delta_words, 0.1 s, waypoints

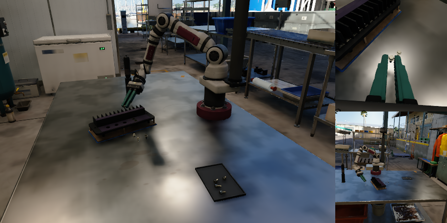R -221 435 1096, -39 58 -72, -88 0 47, 11. Camera 480, -1 40 92, 100 2 0

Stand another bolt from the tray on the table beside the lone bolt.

R left 1 down 22 away 1 tipaway 0 close 3
